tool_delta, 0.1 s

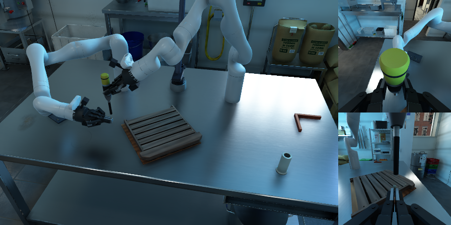R -286 788 966, 98 11 -19, -19 0 -98, 2. L -249 618 956, -80 59 8, 10 0 99, 31. Camera 914, 0 61 79, 100 0 0

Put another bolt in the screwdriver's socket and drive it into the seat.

R500500500500500500498 L497502502500501500469
